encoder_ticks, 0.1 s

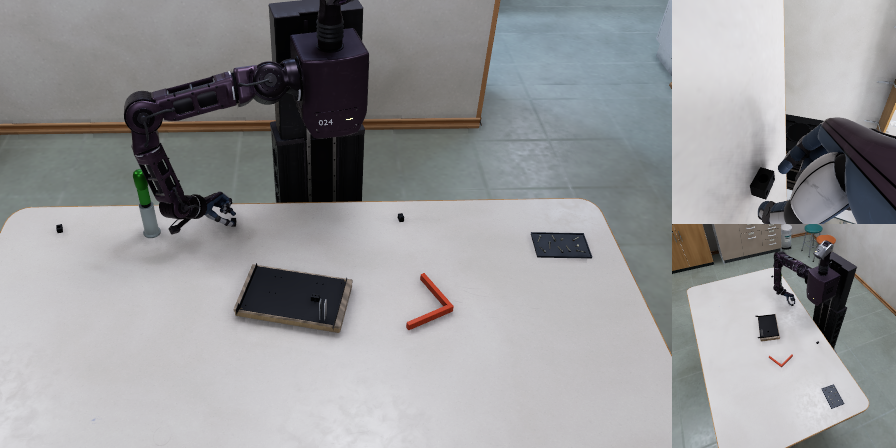R joints 39 89 -116 103 -42 55 -41, 73 -295 24, 18 74 -65, -97 23 0, 18, tips 12 18 105, 13 61 105, 5 37 62, -8 34 55, -18 33 50. Torso joints 685. Base. Camera 1599 -385 1328, -73 19 -66, 24 97 1
2491,3062,731,3217,1575,2679,1587,18,12,18,105,13,61,105,5,37,62,-8,34,55,-18,33,50,685,0,0,2048

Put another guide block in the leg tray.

2484,3040,728,3198,1580,2673,1583,19,12,18,105,12,60,105,5,37,62,-8,33,55,-18,33,50,685,0,0,2048
